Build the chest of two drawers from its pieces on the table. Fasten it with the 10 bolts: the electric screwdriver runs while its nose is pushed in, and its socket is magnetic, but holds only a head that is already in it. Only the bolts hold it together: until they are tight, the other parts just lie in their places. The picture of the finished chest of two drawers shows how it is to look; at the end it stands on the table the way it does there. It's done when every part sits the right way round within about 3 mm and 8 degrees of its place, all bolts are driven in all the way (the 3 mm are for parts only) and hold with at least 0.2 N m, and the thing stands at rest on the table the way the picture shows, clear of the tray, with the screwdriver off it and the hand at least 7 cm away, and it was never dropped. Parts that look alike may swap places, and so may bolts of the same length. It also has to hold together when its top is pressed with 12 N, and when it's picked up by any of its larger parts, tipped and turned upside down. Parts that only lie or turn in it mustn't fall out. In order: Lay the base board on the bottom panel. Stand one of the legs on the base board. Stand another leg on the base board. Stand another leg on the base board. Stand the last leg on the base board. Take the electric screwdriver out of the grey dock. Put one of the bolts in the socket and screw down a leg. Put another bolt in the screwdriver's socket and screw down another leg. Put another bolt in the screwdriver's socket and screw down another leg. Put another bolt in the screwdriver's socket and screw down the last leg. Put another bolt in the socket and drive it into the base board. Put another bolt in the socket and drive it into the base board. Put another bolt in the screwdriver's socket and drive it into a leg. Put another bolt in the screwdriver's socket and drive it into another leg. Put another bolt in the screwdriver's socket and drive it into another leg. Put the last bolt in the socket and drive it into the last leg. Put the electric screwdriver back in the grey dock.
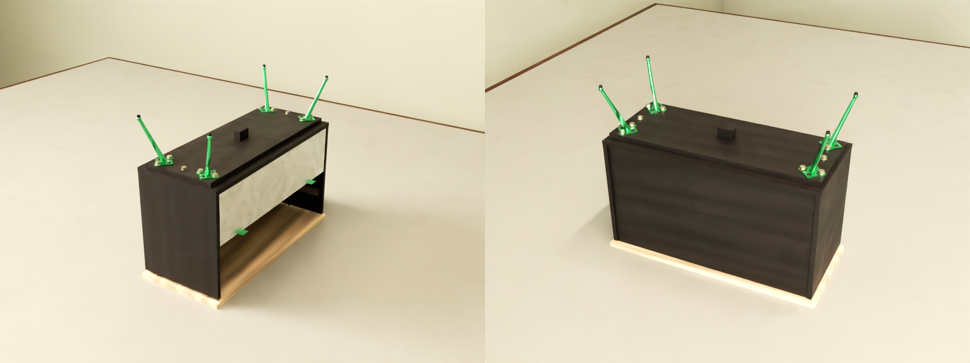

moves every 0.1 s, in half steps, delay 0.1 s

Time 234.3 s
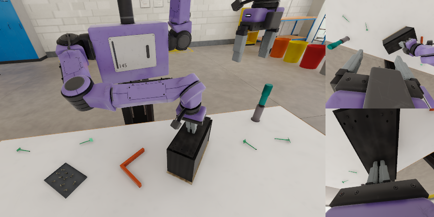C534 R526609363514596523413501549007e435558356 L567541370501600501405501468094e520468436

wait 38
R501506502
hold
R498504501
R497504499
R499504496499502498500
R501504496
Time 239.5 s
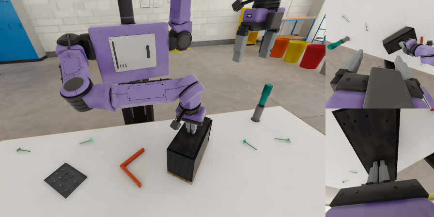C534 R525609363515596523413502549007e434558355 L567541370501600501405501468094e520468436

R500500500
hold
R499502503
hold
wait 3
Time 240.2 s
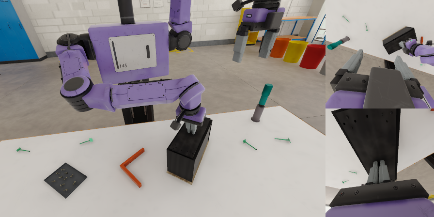C534 R526610363515596523413502549007e434558355 L567541370501600501405501468094e520468436

hold
R500500500
Re501508504
hold
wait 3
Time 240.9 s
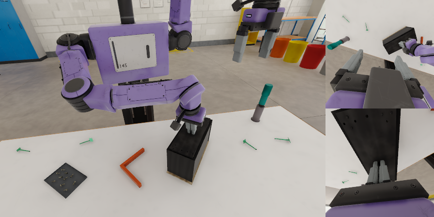C534 R526610363515596523413502550007e434559356 L567541370501600501405501468094e520467436

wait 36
R500502500
R501506502
R501510502
R501514502
R501518502
R501522504
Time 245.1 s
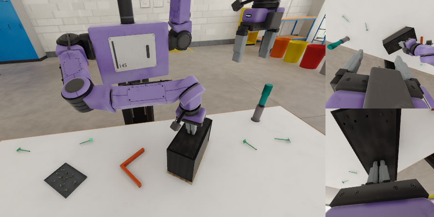C534 R526610363515596523413502550007e434560356 L567541370501600501405501468094e520467436

R501526504
R501530504
R499532504
R499532504
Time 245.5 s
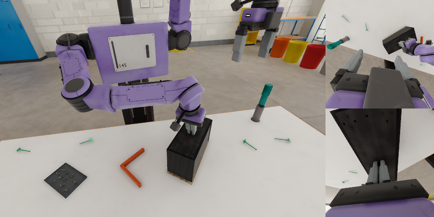C534 R526610363516596523413502550007e434560356 L567541371501600501405501468094e520467436

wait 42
R501528502
R500520500
R500516500
hold
R500516500501500502519
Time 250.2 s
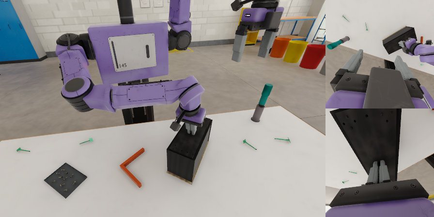C534 R526611363515596523413502550007e434559356 L567541371501600501405501468094e520467436

hold
hold
hold
R500516500500500500500
hold
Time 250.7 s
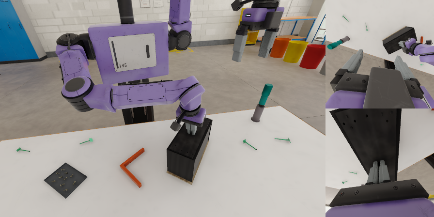C534 R526610363515596523413502550010e434559356 L567541371501600501405501468094e520467436

hold
hold
R498504501
R496484499e497496499
R497458499
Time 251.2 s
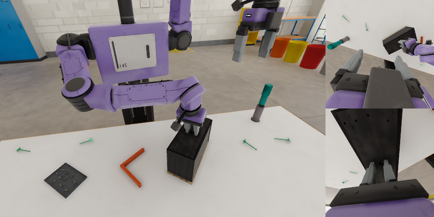C534 R526610363515596523413502550025e434559356 L567541370501600501405501468094e520467436

R498430501
R500418500e505460490
R501422502
R502442499
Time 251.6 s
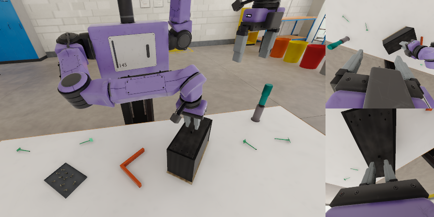C534 R526601362515596523413502550026e434555354 L567541370501600501405501468094e520467436

R502466499
hold
hold
hold
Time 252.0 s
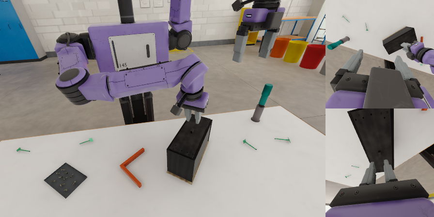C534 R526595363515596523413502550026e435551354 L567541370501600501405501468094e520467436

hold
hold
R500500500
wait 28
L501504502503500501500
L505514507505500502500e522502503
L507526512510498505500e542502504
